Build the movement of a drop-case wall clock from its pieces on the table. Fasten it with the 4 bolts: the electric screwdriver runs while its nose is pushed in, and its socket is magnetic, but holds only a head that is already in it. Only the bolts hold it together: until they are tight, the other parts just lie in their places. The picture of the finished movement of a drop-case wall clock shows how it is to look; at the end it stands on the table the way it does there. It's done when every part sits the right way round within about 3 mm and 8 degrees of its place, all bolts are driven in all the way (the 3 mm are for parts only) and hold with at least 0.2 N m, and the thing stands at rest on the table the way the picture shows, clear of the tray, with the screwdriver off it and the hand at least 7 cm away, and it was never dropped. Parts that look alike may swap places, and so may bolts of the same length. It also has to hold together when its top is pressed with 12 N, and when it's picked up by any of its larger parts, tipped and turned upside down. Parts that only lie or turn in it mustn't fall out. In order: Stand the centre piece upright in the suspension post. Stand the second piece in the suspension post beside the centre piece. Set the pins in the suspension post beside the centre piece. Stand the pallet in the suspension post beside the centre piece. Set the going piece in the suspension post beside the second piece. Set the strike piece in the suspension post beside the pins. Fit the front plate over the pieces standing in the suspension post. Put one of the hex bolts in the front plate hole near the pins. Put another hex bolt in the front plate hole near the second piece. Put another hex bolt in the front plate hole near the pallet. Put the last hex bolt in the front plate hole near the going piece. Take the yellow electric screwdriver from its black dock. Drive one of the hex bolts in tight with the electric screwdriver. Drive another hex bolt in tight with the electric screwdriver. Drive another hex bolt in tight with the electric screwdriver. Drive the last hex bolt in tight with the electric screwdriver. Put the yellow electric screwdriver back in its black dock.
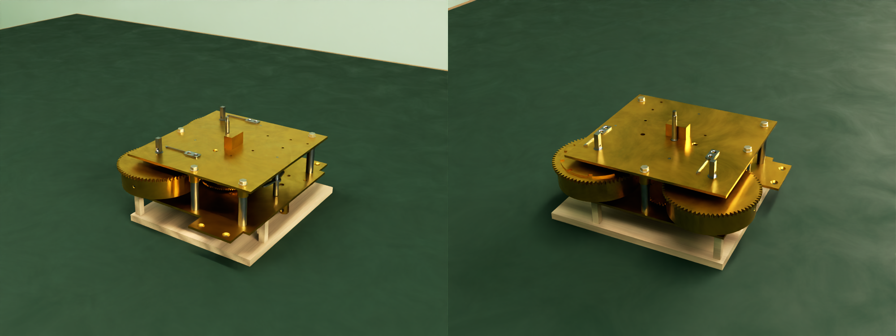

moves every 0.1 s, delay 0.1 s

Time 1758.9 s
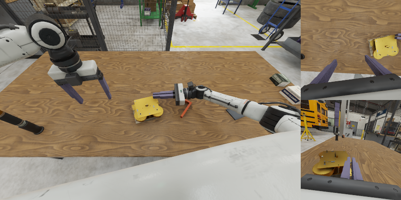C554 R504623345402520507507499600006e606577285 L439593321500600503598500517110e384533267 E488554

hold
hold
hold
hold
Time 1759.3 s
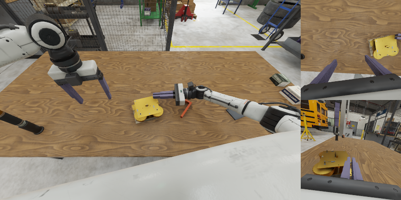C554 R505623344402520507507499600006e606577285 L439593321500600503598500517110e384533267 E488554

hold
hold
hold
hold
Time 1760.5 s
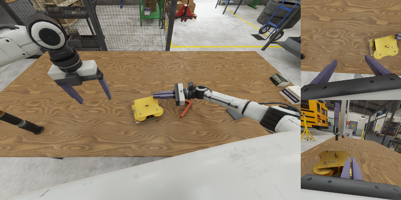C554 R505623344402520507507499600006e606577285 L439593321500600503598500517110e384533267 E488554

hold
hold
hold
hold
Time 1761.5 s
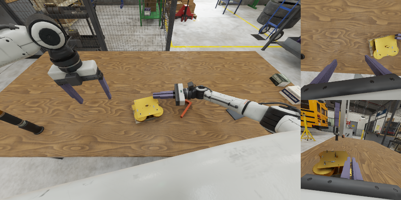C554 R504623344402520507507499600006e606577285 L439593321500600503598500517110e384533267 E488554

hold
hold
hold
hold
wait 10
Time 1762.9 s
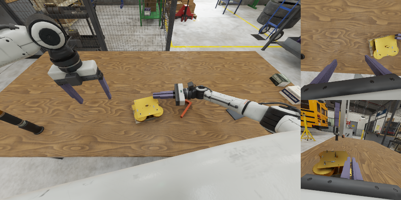C554 R504623344402520507507499600006e606577285 L439593321500600503598500517110e384533267 E488554

hold
hold
hold
hold
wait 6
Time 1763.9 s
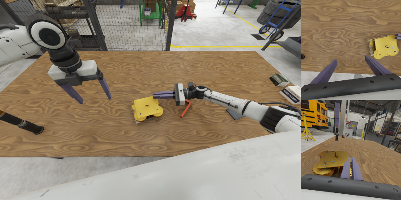C554 R504623344402520507507499600006e606577285 L439593321500600503598500517110e384533267 E488554

hold
hold
hold
hold
hold
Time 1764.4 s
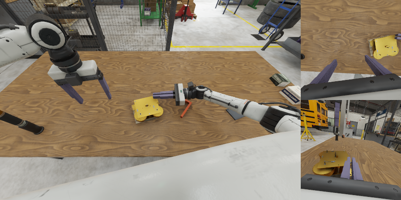C554 R504623344402520507507499600006e606577285 L439593321500600503598500517110e384533267 E488554

hold
hold
hold
hold
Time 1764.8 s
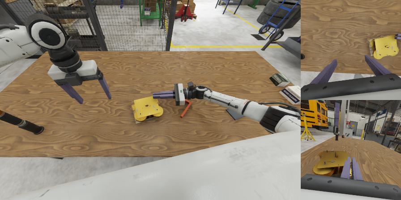C554 R504623344402520507507499600006e606577285 L439593321500600503598500517110e384533267 E488554

hold
hold
hold
hold
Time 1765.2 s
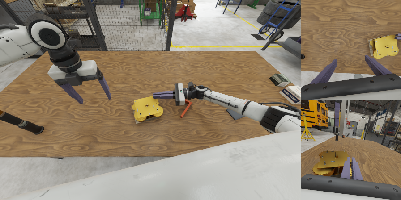C554 R504623344402520507507499600006e606577285 L439593321500600503598500517110e384533267 E488554

hold
hold
hold
hold
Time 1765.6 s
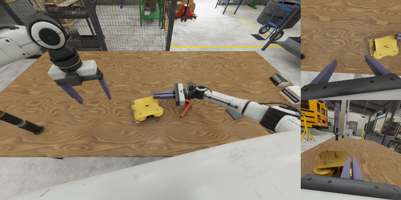C554 R504623344402520507507499600006e606577285 L439593321500600503598500517110e384533267 E488554

hold
hold
hold
hold
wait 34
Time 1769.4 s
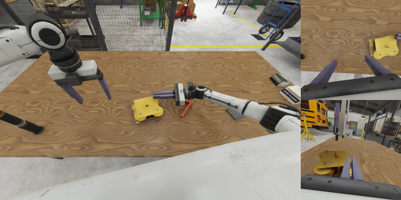C554 R504623344402520507507499600006e606577285 L439593321500600503598500517110e384533267 E488554

hold
hold
hold
hold
hold
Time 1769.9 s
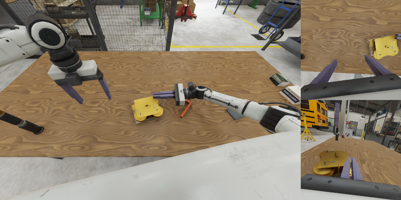C554 R504623344402520507507499600006e606577285 L439593321500600503598500517110e384533267 E488554

hold
hold
hold
hold
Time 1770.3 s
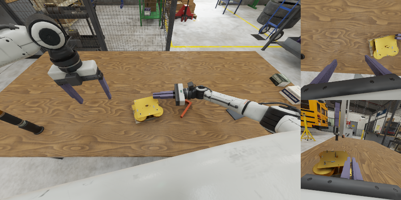C554 R504623344402520507507499600006e606577285 L439593321500600503598500517110e384533267 E488554

hold
hold
hold
hold
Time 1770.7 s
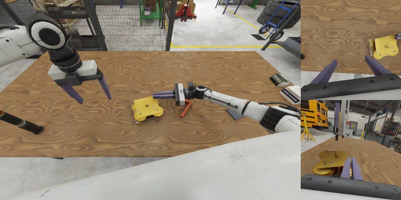C554 R504623344402520507507499600006e606577285 L439593321500600503598500517110e384533267 E488554

hold
hold
hold
hold
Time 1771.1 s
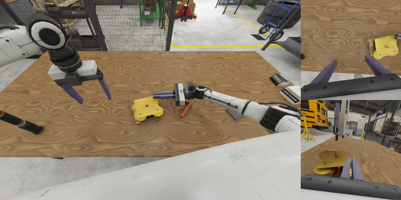C554 R504623344402520507507499600006e606577285 L439593321500600503598500517110e384533267 E488554

hold
hold
hold
hold
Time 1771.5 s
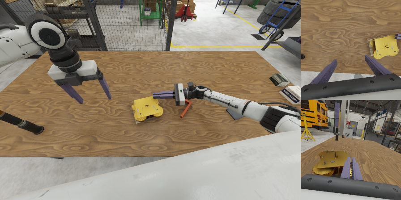C554 R504623344402520507507499600006e606577285 L439593321500600503598500517110e384533267 E488554

hold
hold
hold
hold
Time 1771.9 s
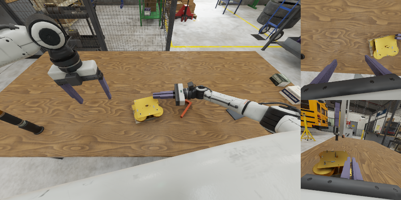C554 R504623344402520507507499600006e606577285 L439593321500600503598500517110e384533267 E488554

hold
hold
hold
hold
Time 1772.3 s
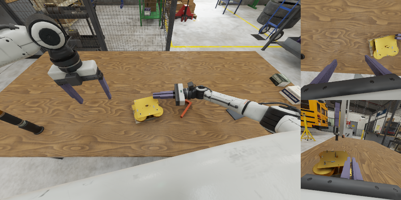C554 R504623344402520507507499600006e606577285 L439593321500600503598500517110e384533267 E488554

hold
hold
hold
hold
hold
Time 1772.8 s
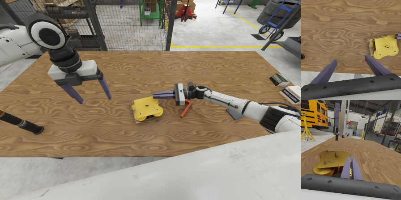C554 R504623344402520507507499600006e606577285 L439593321500600503598500517110e384533267 E488554

hold
hold
hold
hold
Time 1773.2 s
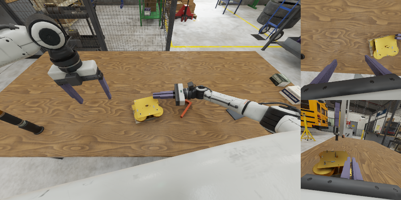C554 R504623344402520507507499600006e606577285 L439593321500600503598500517110e384533267 E488554

hold
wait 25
R500499500
R499499500
hold
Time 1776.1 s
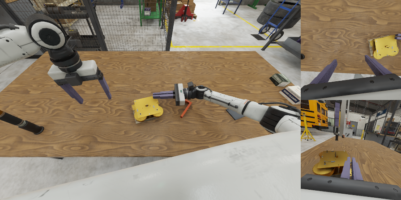C554 R504623344402520507507499600006e606577285 L439593321500600503598500517110e384533267 E488554

hold
R500500499
hold
R500501499
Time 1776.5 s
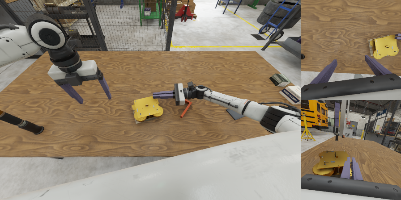C554 R504623344402520507507499600006e606577285 L439593321500600503598500517110e384533267 E488554

hold
R501500500
R500500501
hold
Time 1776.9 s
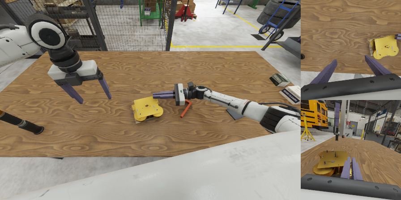C554 R505623344402520507507499600006e606577285 L439593321500600503598500517110e384533267 E488554

hold
hold
hold
hold
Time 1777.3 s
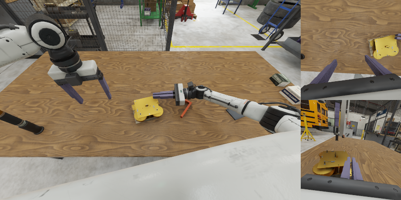C554 R504623344402520507507499600006e606577285 L439593321500600503598500517110e384533267 E488554

hold
hold
hold
hold
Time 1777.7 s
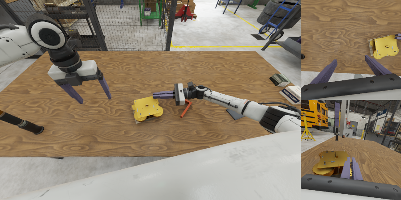C554 R504623345402520507507499600006e606577285 L439593321500600503598500517110e384533267 E488554

hold
hold
hold
hold
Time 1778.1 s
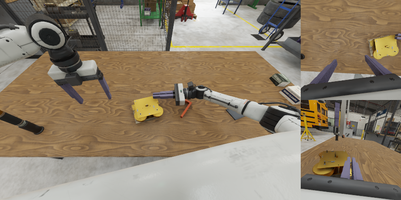C554 R504623345402520507507499600006e606577285 L439593321500600503598500517110e384533267 E488554

hold
hold
hold
hold
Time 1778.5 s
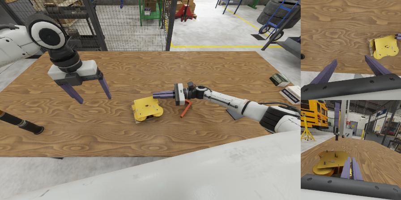C554 R504623345402520507507499600006e606577285 L439593321500600503598500517110e384533267 E488554

hold
hold
hold
hold
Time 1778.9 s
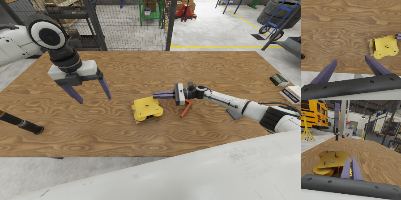C554 R504623345402520507507499600006e606577285 L439593321500600503598500517110e384533267 E488554

hold
hold
hold
hold
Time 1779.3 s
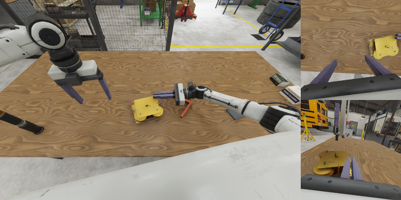C554 R504623345402520507507499600006e606577285 L439593321500600503598500517110e384533267 E488554

hold
hold
hold
hold
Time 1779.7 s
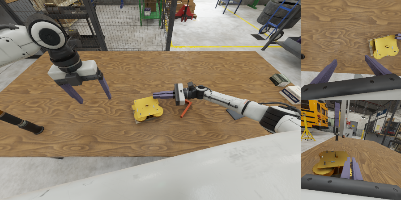C554 R504623345402520507507499600006e606577285 L439593321500600503598500517110e384533267 E488554

hold
hold
hold
hold
